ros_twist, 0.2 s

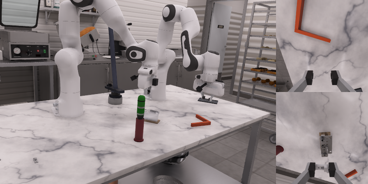R 372 -37 935, -1 -1 -100, -44 90 0, 27. L 521 328 890, 0 0 -100, -100 -1 0, 36. Camera 1328 -910 1257, -74 62 -25, 63 77 6

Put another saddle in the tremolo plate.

right_twist: {linear: {x: -0.009, y: 0.028, z: -0.193}, angular: {x: 0.03, y: -0.02, z: 0.25}}
right_gripper: {position: 0.000}
left_twist: {linear: {x: 0.000, y: 0.000, z: 0.000}, angular: {x: 0.00, y: 0.00, z: 0.00}}
left_gripper: {position: 0.036}
